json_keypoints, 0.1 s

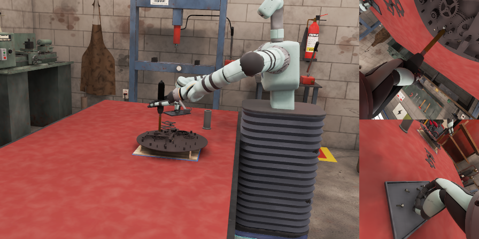R 570 -231 0, 0 0 -100, 13 99 0, 0, tips 15 34 90, 16 45 91, 6 37 53. L 583 412 182, 85 49 -19, -43 85 30, 0, tips 15 -57 96, 17 -62 105, 4 -32 101. Base. Camera 215 1853 501, 16 -96 -25, -98 -17 5
{"right": {"points": [570.0, -231.4, 119.7, 568.8, -241.3, -0.3, 571.5, -221.5, -0.3], "thumb": [15.0, 34.1, 89.6], "index": [16.3, 45.0, 90.6], "middle": [5.7, 37.3, 53.0]}, "left": {"points": [480.8, 353.3, 204.2, 578.8, 420.5, 184.8, 587.3, 403.4, 178.9], "thumb": [14.6, -57.2, 96.3], "index": [17.5, -61.6, 105.1], "middle": [4.1, -32.1, 101.4]}, "base": [0.0, 0.0, 0.000]}

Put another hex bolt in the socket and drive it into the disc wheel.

{"right": {"points": [569.5, -231.7, 117.1, 568.2, -241.6, -2.9, 570.9, -221.8, -2.9], "thumb": [15.7, 38.4, 87.5], "index": [16.3, 40.0, 88.6], "middle": [5.7, 37.3, 52.9]}, "left": {"points": [480.9, 353.1, 205.2, 578.9, 420.2, 185.2, 587.3, 403.1, 179.2], "thumb": [17.7, -77.3, 80.0], "index": [17.0, -53.6, 103.9], "middle": [5.1, -26.7, 98.5]}}
